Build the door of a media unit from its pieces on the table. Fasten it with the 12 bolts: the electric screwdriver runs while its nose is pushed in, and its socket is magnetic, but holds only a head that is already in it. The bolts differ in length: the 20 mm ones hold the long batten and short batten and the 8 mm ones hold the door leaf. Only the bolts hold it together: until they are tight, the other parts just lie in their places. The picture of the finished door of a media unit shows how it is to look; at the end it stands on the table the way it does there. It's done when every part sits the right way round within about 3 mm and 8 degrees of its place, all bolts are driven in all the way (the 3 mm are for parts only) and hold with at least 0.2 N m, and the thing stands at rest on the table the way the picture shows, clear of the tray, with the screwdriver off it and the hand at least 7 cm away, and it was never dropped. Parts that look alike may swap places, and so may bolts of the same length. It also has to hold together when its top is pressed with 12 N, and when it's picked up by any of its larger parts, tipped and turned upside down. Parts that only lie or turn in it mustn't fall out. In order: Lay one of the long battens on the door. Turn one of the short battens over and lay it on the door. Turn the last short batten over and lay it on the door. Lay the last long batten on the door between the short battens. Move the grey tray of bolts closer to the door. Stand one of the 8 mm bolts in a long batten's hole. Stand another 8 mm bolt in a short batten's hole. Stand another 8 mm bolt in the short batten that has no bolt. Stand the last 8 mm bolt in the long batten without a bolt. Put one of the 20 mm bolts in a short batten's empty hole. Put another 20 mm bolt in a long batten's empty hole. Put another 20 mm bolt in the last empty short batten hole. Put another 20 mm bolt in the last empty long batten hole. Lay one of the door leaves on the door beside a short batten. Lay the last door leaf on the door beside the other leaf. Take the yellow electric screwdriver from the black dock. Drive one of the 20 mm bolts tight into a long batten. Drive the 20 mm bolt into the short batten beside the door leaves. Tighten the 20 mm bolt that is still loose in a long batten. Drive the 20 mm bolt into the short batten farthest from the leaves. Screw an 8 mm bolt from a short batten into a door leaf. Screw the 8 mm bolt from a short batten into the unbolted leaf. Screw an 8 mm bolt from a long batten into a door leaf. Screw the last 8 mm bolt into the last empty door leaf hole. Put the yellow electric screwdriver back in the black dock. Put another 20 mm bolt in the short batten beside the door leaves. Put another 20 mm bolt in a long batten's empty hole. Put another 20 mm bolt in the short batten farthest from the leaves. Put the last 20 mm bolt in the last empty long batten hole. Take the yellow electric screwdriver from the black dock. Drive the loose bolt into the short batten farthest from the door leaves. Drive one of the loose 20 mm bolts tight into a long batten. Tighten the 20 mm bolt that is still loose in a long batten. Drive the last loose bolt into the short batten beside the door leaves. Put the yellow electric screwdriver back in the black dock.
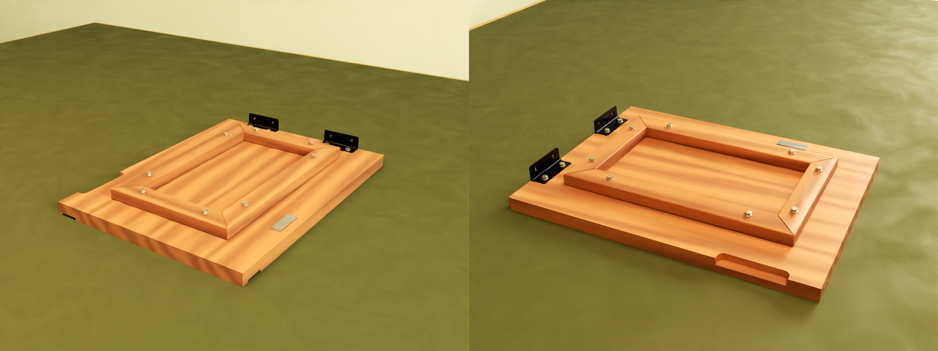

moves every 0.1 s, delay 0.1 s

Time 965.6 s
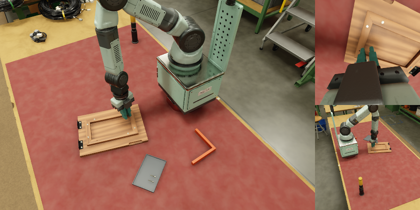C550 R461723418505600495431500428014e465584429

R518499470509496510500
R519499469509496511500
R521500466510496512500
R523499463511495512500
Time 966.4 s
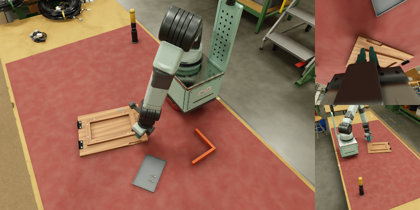C550 R478722389470593522441499419014e525592387

R527498459512495516500
R528498457512494517500
R527498458511494517500
R526498457510494517500
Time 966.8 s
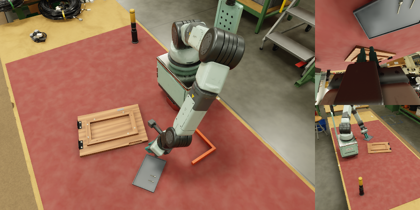C550 R489721372447578533447500415014e549606383

R525497457510494517500
R524497457510494518500
R524499459509495517503
R522504463508495515500
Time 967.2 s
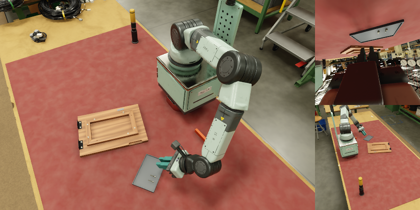C550 R500720354427558537454500411014e560625380

R518509469506496512500
R509515483503498507496
R502516493
R499510499
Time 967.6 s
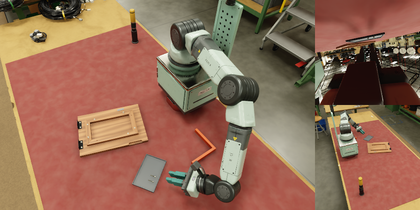C550 R507724343418544538458500409015e561642380

hold
hold
hold
hold
hold
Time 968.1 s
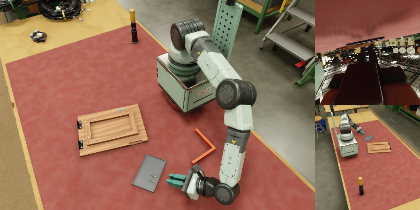C550 R507725343418544537458500409013e561642379

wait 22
R498501501
R489501505
R479501510
R471502513
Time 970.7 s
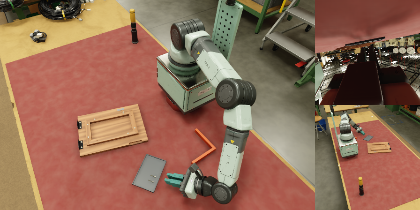C550 R502726345418544537458500409013e560641379

R470504514e494497498
R475505512501501500500
R484506508
R491507505500500500500
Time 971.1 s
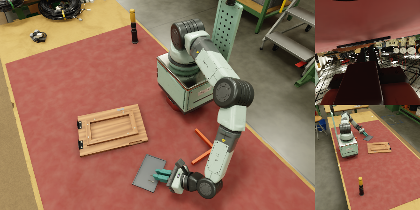C550 R492728350419544539457500410013e557640378

R496507503
R499505501
hold
hold
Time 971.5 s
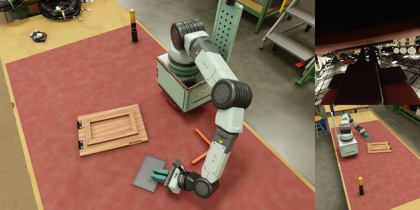C550 R491730351419544538458500409013e557642378

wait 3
R500500498
R500501497
hold
R500501500
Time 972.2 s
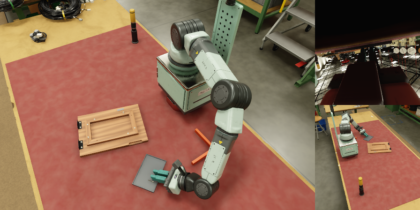C550 R491730350419544538458500409013e556642378

R500501500
hold
R500501500
R500501500
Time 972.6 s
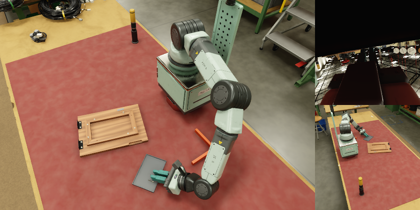C550 R491730350419544538458500409013e556643378

R500502500
R500501500500500500487
R500501500
hold
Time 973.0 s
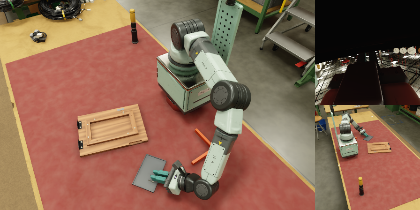C550 R491731350419544538458500409013e556643378

hold
hold
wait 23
R500495500
R500484499
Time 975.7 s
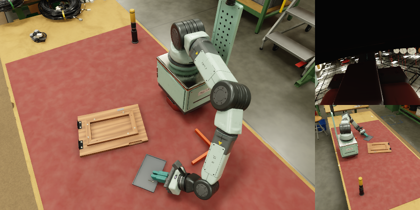C550 R491731350419544538458500409006e556643378

R499475501499500499500
R498472508498501497500
R495478518497502493500
R492485528494503488500
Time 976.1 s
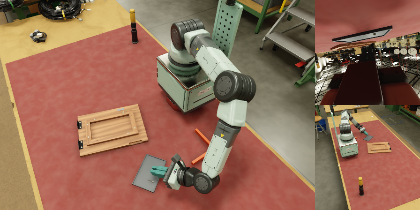C550 R490720353421549538457500410006e557628379

R488494537492504483500
R486499544490504480500
R485501547488505479500
R485502549487505478500
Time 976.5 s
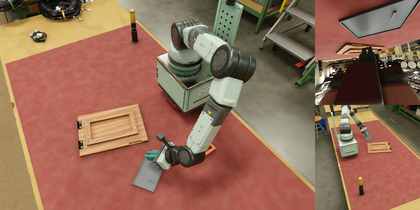C550 R485719368436569534453500412006e551612381

R485502548487505478500
R486502548488504478500
R486502547487504479500
R486501545487505479500
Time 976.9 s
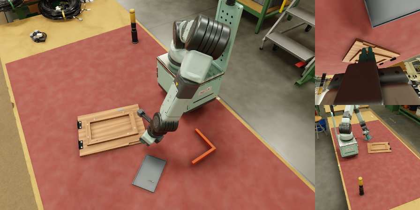C550 R478720390467592521446500416006e523589389

R487500540487505481500
R488499534489504484500
R489499528490503486500
R490499526490503487500
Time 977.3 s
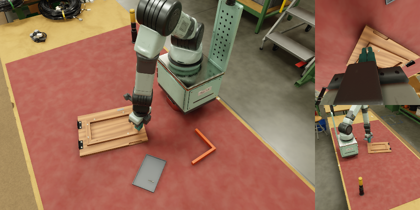C550 R473720405491599506442500419006e491581405

R490499526491503487500
R491500526491503488500
R490499526491503489500
R490499526491503489500e454509581
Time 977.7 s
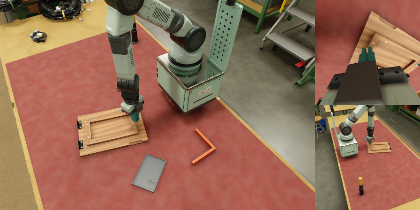C550 R469719416508599493438499421006e466580433

R489499527491503489500
R490499525491503489500
R492503518493502492500
R495508511496501495500e488516532
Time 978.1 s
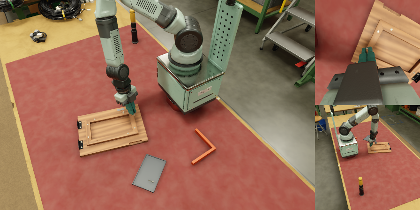C550 R465719425521596481436499423006e453587466

R498508504
R499504502
hold
hold
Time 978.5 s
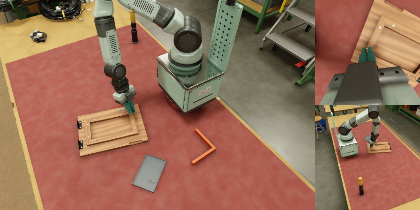C550 R465721426523595480436500424006e452589467

hold
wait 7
R498501501
R496503503
R494504504
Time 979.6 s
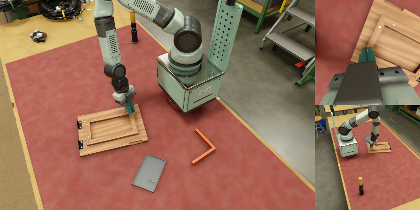C550 R464722427523595480436500423006e452589467

R493505504
R495503503
R498501501
hold
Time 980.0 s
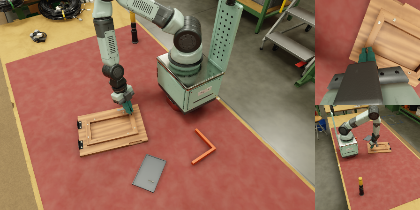C550 R462723428523595480436500424006e450591469

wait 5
R499501500
R499502500500500499500
hold
R500501500
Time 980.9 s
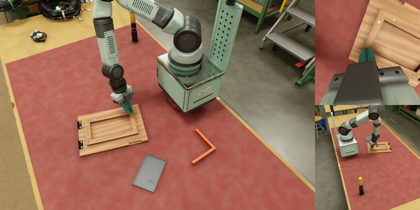C550 R462724428524595480436500424006e450592470

R500501500
R500502500
hold
R500501500
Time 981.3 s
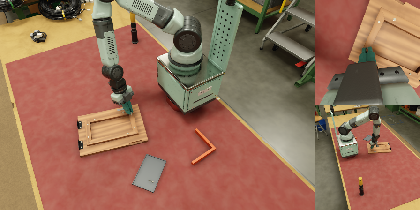C550 R462724428524595480436500424006e450592469

R500501500
hold
R500501500
hold
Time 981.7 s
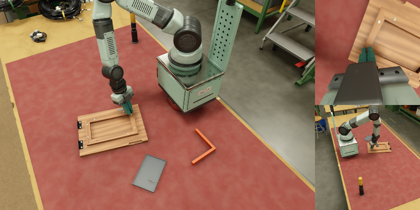C550 R462725428524595480436500424006e449593469

R500501500
R500501500
R500502500
hold
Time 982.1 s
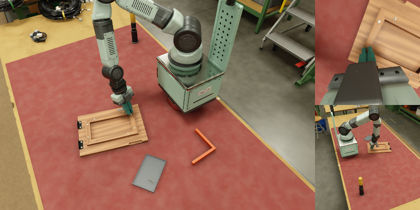C550 R462725428524595480436500424006e449593469

R500501500
R500501500
R500502500
hold
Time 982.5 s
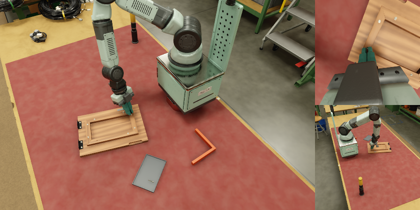C550 R462726428524595480436500424006e449593469

hold
hold
hold
hold
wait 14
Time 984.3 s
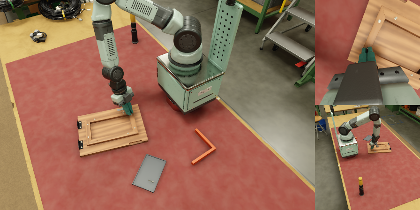C550 R462726428524595480436500424006e449594469

hold
hold
hold
hold
hold
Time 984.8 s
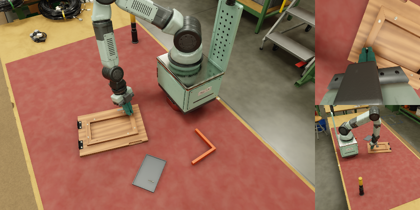C550 R462726428524595480436500424006e449594469

hold
hold
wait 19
R500500500500500500514
R500500500500500500508
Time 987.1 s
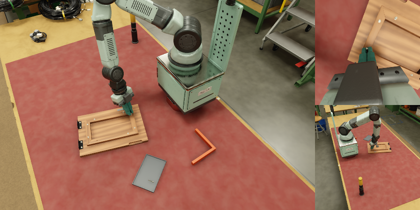C550 R462726428524595480436500424006e449594469

hold
hold
hold
hold
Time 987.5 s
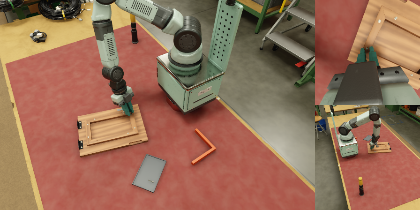C550 R462726428524595480436500424014e449594469

R501497499
R502490496501500502500
R505487489504499504500
R510491480507498508500
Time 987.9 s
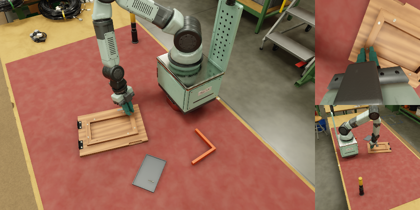C550 R463723426521596482436500423014e452589463

R514496474508498510500
R514495471508497511500
R514493469509497511500
R513493471509497511500
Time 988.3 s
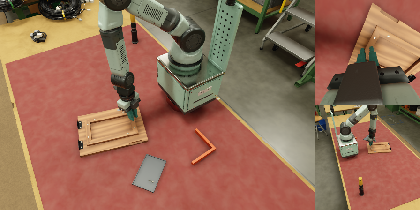C550 R468721416509599493438500421014e462583438

R514492470509497511500
R515491470509497512500
R516491467510497513500e570497451
R518493462510496515500
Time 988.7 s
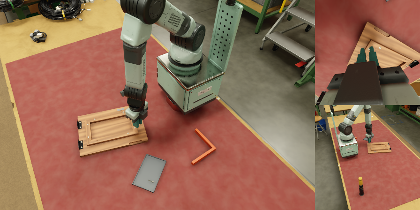C550 R475717402490599507442500419014e494579406

R519494457511496516500
R520495455511496517500
R520496455511496517500
R520499455511496517500
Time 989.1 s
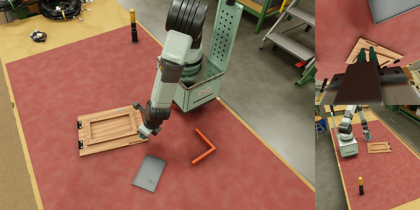C550 R482715386469593519446500416014e517582395

R520502455511496517500
R521505457511496518500
R521507457510496518500
R519506457510496518500
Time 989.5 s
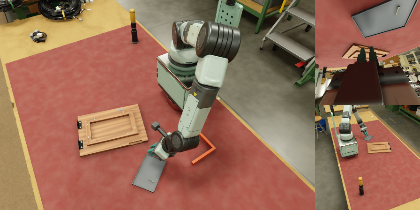C550 R491716366444577532451500413014e542600384

R519505455510496518500
R519505456509496518500
R519507456508496518503
R515511461507496515500
